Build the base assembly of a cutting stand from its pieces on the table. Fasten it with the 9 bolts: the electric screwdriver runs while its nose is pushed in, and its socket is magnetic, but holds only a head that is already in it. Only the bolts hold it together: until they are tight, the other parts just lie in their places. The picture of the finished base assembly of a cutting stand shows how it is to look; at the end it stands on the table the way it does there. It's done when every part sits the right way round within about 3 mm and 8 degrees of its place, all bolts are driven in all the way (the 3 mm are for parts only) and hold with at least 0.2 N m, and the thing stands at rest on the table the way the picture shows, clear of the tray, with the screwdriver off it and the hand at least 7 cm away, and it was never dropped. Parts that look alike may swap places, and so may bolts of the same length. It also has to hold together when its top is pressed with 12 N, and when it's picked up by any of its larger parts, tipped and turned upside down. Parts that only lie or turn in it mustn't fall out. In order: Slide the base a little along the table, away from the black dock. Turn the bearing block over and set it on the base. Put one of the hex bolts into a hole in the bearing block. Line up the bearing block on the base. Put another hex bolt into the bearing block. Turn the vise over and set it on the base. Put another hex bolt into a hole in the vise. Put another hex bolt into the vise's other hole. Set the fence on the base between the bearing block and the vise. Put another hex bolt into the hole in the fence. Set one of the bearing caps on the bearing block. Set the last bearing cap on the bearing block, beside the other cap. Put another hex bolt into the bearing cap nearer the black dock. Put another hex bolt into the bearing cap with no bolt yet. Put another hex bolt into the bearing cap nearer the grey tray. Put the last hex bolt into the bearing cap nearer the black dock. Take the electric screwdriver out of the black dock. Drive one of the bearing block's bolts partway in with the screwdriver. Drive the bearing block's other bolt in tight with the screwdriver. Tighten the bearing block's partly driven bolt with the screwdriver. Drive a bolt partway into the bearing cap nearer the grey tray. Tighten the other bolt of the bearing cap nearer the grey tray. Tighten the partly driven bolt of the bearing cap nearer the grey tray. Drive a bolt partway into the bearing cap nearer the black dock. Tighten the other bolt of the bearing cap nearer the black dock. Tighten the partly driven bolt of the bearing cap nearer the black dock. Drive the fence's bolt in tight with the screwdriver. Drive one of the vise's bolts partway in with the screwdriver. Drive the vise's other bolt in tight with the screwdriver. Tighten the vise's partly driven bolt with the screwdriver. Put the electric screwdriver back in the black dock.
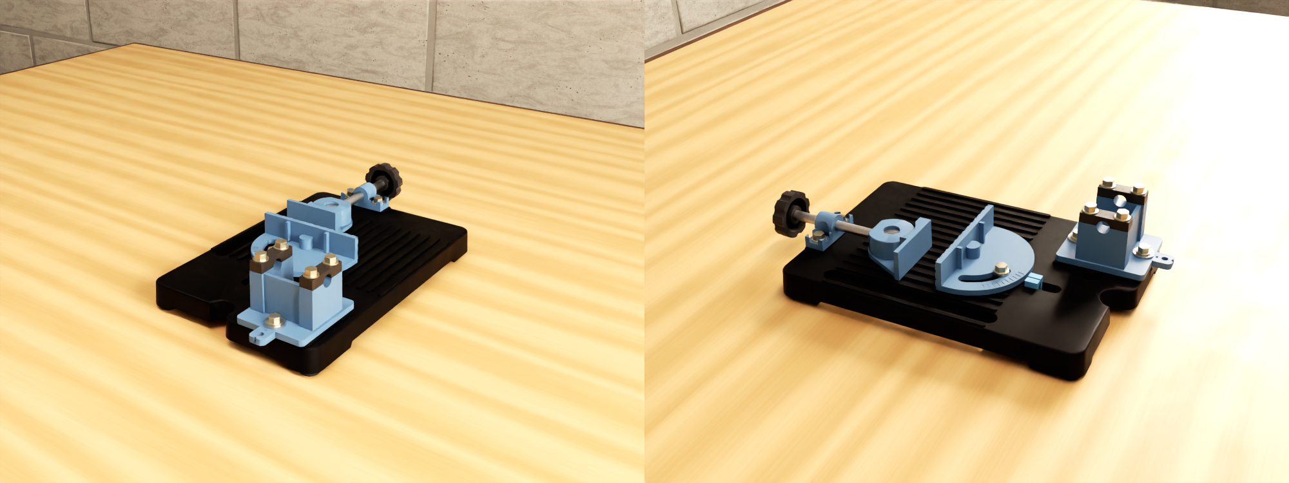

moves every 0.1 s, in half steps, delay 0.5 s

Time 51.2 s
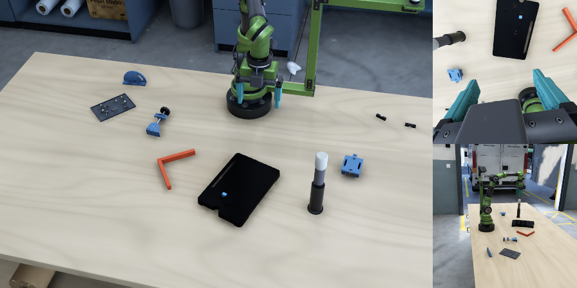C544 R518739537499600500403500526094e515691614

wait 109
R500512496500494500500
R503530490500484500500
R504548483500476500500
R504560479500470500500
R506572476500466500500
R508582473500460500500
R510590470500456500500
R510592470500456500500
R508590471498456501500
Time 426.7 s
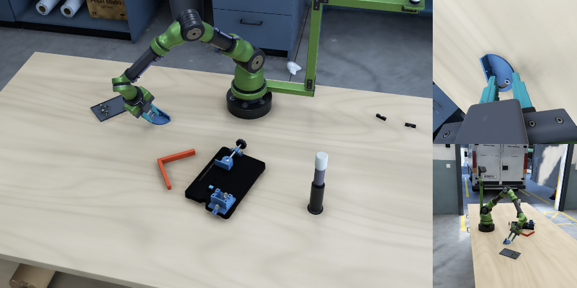C544 R427812614528591530435541436026e471711601

R509492511491498515500
R504496505
R503498501499500503500
hold
hold
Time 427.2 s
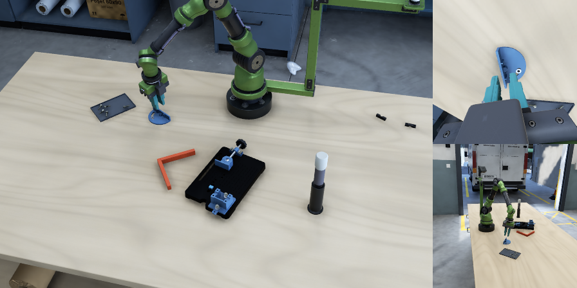C544 R433805621497599510429505429018e493694619

hold
hold
hold
hold
hold
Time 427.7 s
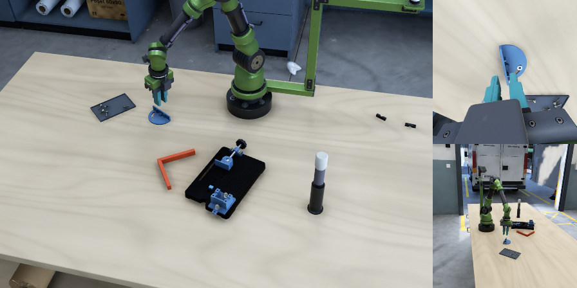C544 R434804622492599507430499429018e495693621

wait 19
R498506501
R499520503
R499532503499502498500
R499538503
R496538501500500500500
R497532503
R499524503
R500518500
R500512500
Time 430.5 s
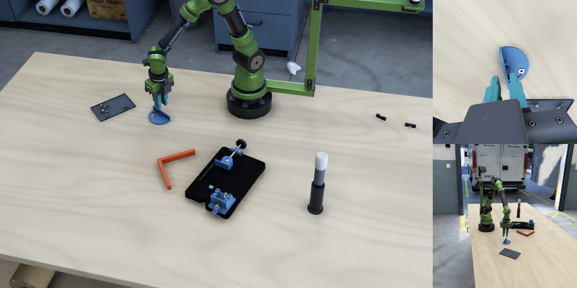C544 R434810622493600507429500429018e490695619

hold
hold
R500500500500500500482
hold
hold
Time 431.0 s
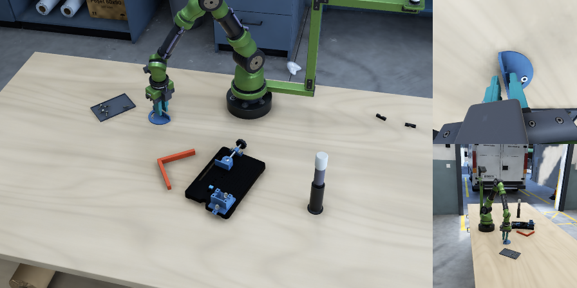C544 R434816622493600507429500429018e485697617

hold
hold
hold
hold
hold
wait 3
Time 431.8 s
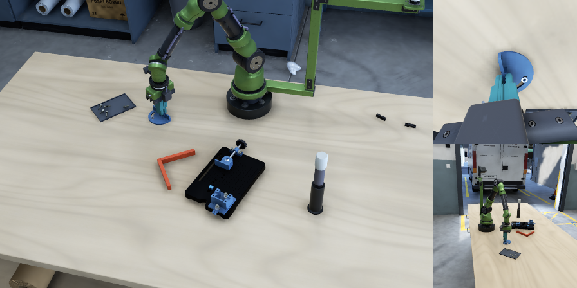C544 R434817622493599507429500429004e485697617

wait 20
R500492500
R500478500
R500464496
R506454489500498500500
R514456471500496500500
R523468445500496500500
R528480424500496500500
R525490412500494500500
R525496408500494500500
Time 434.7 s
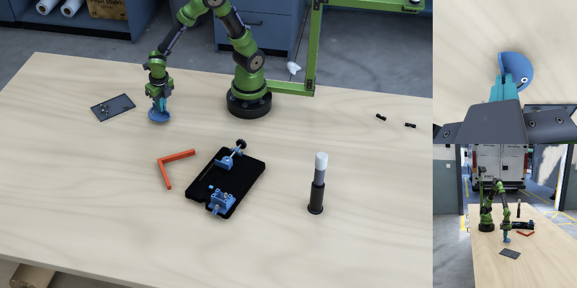C544 R434810621493599507430500429004e490695619

R529498406500494500500
R532500409498494501500
R536500412497494499500e513506469
R541500414499494498500
R546500417500494500500
